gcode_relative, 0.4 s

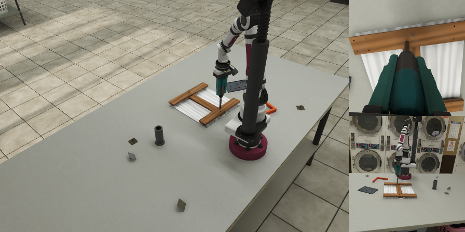R 254 -133 135, 0 1 -100, 31 95 0, 27. Camera -442 906 975, 55 -55 -62, -73 -68 -5

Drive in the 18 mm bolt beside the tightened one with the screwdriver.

G91 G1 X-0.4 Y0.9 Z-1.2 A0.0 B0.0 C0.0 S0.0
